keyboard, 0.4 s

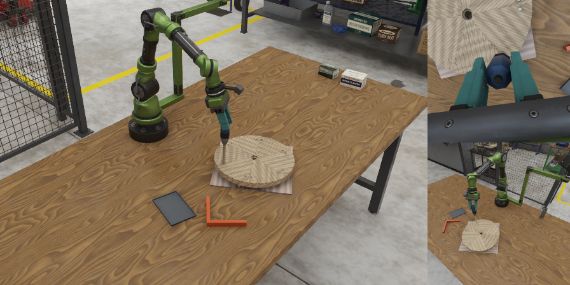R 59 854 1359, 30 95 -5, -22 1 -98, 31. Camera 1079, 1 57 82, 100 -2 0

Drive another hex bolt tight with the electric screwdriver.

> f3 x31
